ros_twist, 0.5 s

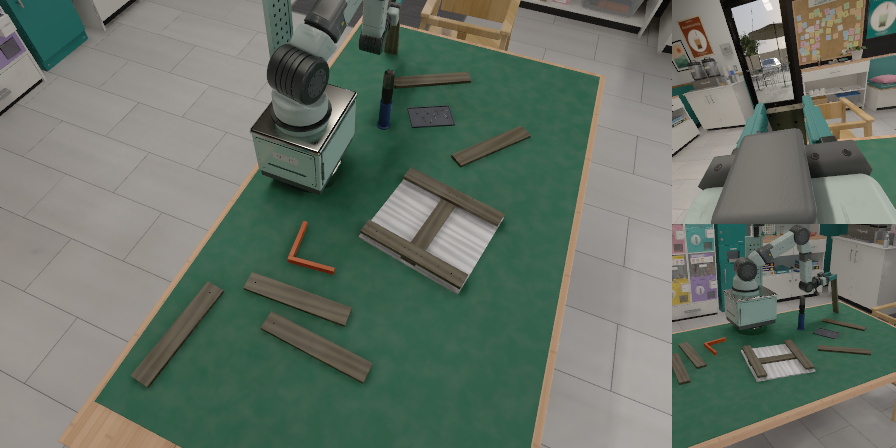R 36 581 285, -7 98 19, 100 7 0, 51. Camera 463 -848 1108, -23 51 -83, 91 41 0

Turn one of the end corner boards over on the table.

twist: {linear: {x: 0.004, y: -0.035, z: -0.019}, angular: {x: -0.24, y: -0.02, z: 0.01}}
gripper: {position: 0.041}
